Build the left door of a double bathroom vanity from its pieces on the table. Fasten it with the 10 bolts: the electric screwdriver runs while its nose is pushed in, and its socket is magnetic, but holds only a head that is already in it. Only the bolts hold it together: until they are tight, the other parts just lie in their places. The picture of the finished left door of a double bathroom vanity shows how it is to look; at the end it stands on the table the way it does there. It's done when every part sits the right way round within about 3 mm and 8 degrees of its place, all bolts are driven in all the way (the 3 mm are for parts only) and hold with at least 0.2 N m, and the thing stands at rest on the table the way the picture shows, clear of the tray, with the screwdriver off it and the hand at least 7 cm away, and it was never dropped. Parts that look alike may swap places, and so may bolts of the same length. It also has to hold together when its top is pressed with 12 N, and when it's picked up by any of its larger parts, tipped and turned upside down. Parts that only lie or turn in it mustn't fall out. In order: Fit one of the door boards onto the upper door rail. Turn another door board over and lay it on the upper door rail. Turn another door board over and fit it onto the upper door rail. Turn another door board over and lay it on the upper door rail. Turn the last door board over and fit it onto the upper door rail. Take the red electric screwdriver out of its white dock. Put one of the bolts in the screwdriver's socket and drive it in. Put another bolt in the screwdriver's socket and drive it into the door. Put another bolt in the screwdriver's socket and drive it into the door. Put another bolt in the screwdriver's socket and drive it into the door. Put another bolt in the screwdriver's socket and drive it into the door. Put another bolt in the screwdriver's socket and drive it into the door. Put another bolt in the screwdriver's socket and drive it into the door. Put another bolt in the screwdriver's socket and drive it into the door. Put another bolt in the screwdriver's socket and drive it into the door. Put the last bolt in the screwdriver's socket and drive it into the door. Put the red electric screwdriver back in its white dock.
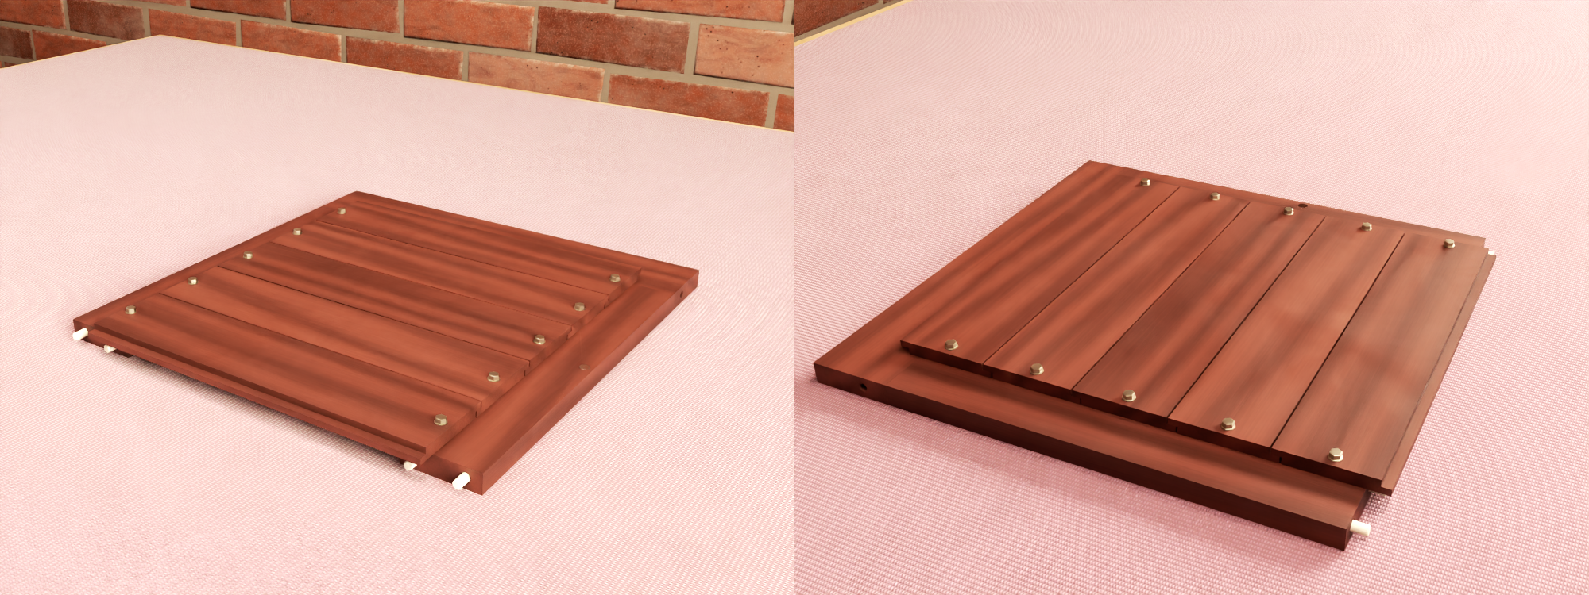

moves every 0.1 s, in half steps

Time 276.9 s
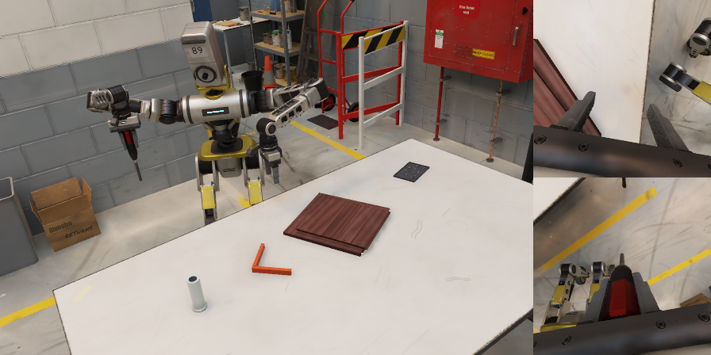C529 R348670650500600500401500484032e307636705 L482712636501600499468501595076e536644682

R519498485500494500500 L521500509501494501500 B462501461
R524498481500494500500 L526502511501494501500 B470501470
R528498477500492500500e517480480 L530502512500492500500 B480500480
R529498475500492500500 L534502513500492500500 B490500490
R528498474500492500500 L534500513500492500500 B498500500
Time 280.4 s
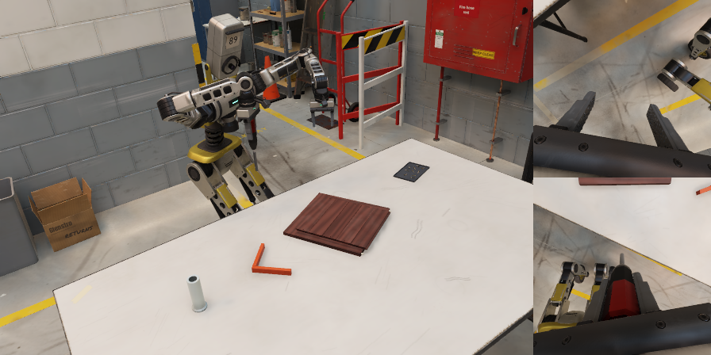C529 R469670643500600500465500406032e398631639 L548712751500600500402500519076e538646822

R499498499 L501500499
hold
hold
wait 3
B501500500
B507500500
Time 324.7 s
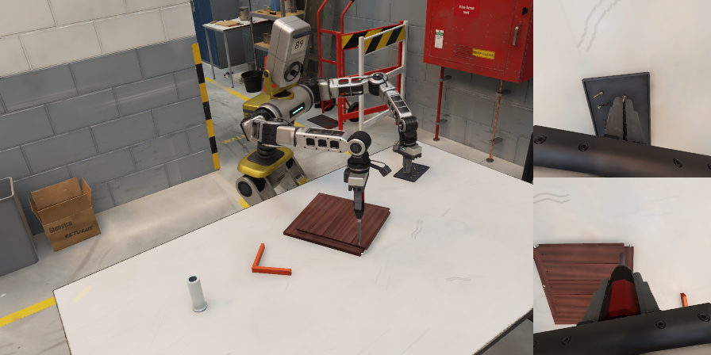C529 R553698551500600500465500406032e491645588 L626738666499600498453501588001e610661734

R499496499 L471456472481496526500
R500496503 L458452460471492536500
R502500504 L447454454464492546500
R503498503 L444452449460492550500
R504496498 L446456446460492553500
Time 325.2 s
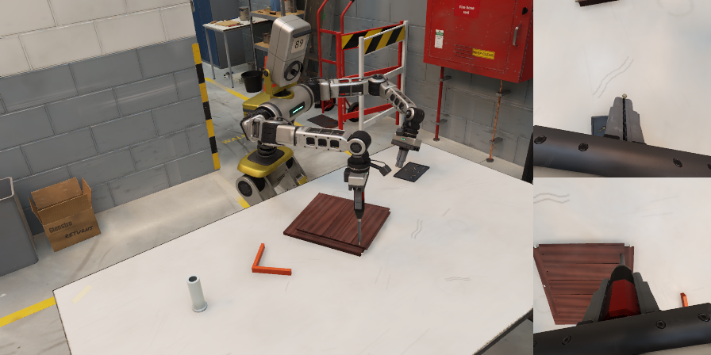C529 R553698551500600500465500406032e491644588 L612725655463587468445507583001e611664739

L448460447462492555500
R498498496 L447464449462492555500
R496500499 L445466450462492555500
R496500502 L447470449463494556500
R499500504 L452476452466496553500
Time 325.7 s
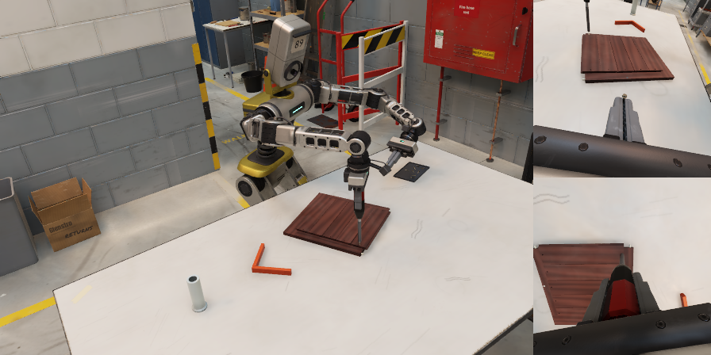C529 R553698551500600500465500406032e491644588 L598716641430542441437503577001e609680739

R502500504 L459484458470496546500
L470488468475498534500
R503500500 L480492481484498523500
R501498496 L488494489492500514500
R498498496 L496498496497500506500
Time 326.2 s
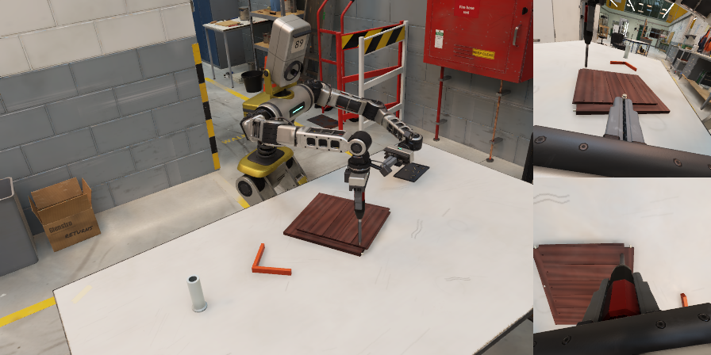C529 R554698551500600500465500406032e492644588 L592713634424513436435500576001e605692735

R497500497
R499502501
R500502503
R500500503
hold
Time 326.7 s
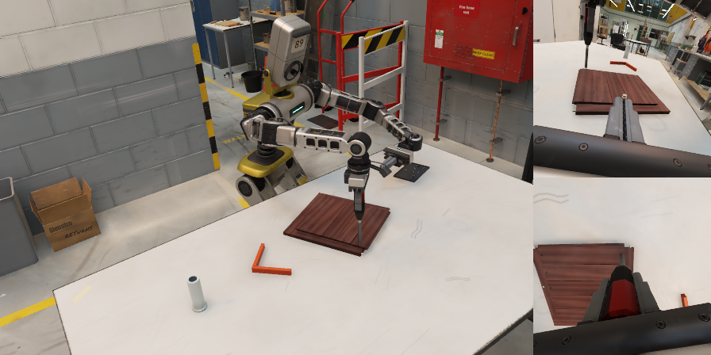C529 R553699551500600500465500406032e491644588 L592713634425513436435500576001e605693735

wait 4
R500500503
R500502503
R497500500
hold
R499498501
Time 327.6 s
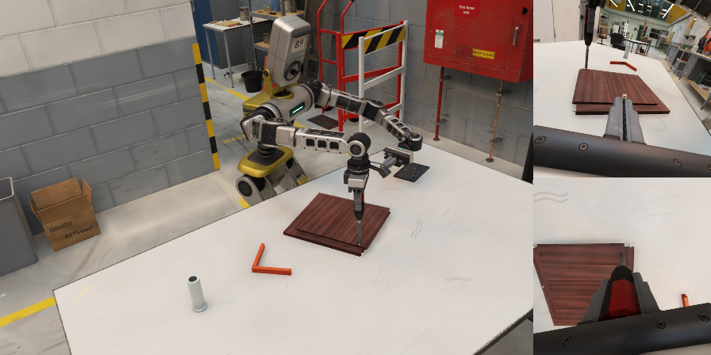C529 R553699551500600500465500406032e491645587 L592713634425514436435500576001e605693735

R502498504
R503498503
R504498501
R501500499
R500498497
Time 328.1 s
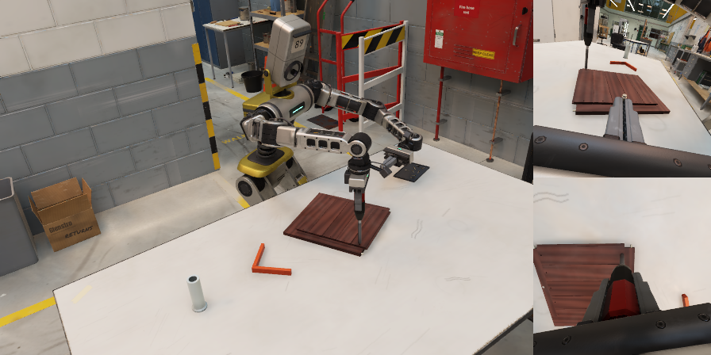C529 R554700551500600500465500406032e491645587 L592713634425514436435500576001e605693735

R497498497
R497498500
R497498503
R499498504
R503498503
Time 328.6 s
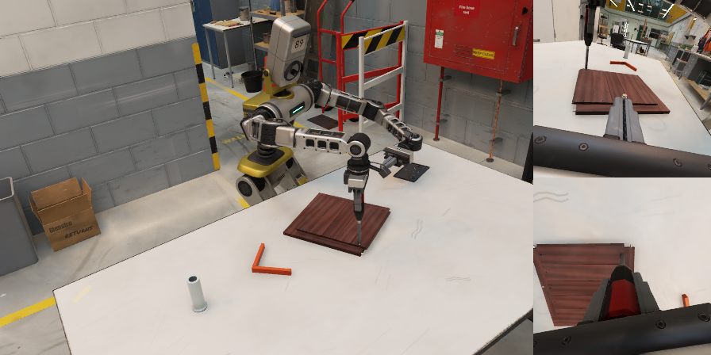C529 R553700551500600500465500406032e490645587 L592713634425514436435500576001e605693735

hold
R501498499
R498498496
R497498497
R497498500
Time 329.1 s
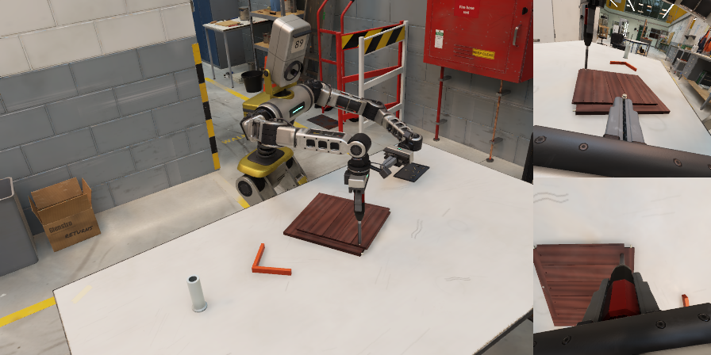C529 R553700551500600500465500406032e491645587 L592713634425514436435500576001e605693735

R499500501
R501500501
hold
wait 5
R500502500
R500504500
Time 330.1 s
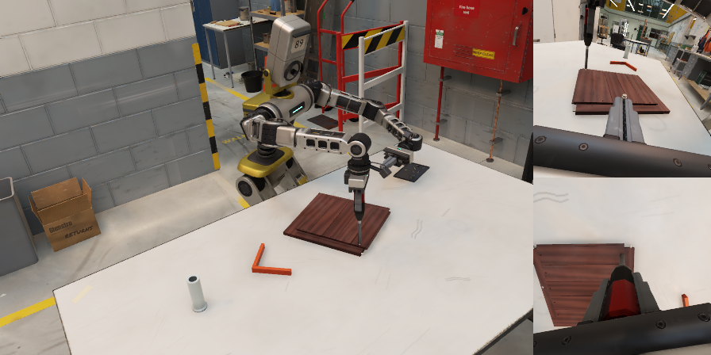C529 R553700551500600500465500406032e491645587 L592713634425513436435500576001e605693735

R500508500
R500512500
R500512500
hold
hold
